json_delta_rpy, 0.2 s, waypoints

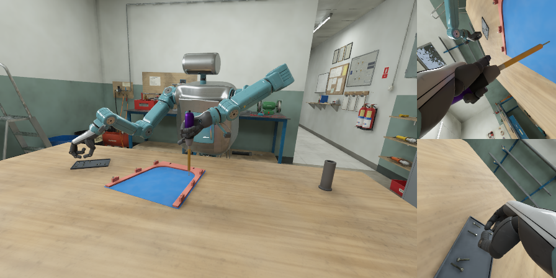R 674 -334 31, 8 5 -100, 62 -78 1, 0, tips 18 37 106, 18 57 108, 7 44 74. L 662 190 199, 93 0 -38, 3 100 5, 0, tips 66 -95 79, 21 -30 75, 5 -27 62. Base. Camera 1193 523 353, -89 -39 -24, -41 91 4

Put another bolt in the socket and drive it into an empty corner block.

{"right": {"position": {"x": -0.1, "y": 0.0, "z": 0.1}, "grip": 0.01, "thumb": {"thumb_x": -0.1, "thumb_y": 0.5, "thumb_z": -0.3}, "index": {"index_x": -0.4, "index_y": -0.1, "index_z": 0.0}, "middle": {"middle_x": 0.0, "middle_y": 0.2, "middle_z": 0.1}}, "left": {"position": {"x": 3.9, "y": 16.0, "z": -6.0}, "rotation": {"roll": -0.5, "pitch": 0.0, "yaw": 0.0}, "thumb": {"thumb_x": -1.3, "thumb_y": 0.0, "thumb_z": 1.1}, "index": {"index_x": 0.4, "index_y": -0.1, "index_z": -7.9}, "middle": {"middle_x": 0.2, "middle_y": -4.9, "middle_z": -4.7}}}
